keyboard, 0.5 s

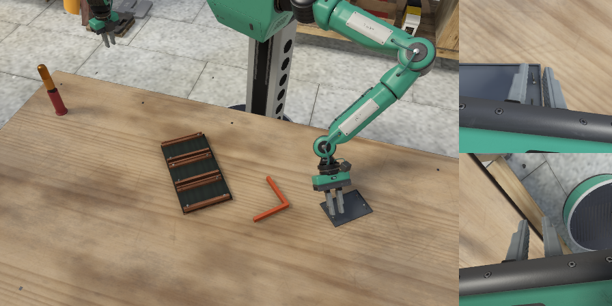R -495 962 1389, 0 100 0, 68 0 74, 18. L 347 1075 652, 19 65 -74, -97 0 -24, 20. Base. Camera 1122, 0 77 64, 100 0 0

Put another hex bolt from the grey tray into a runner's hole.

L> a1 f15 s1 x6
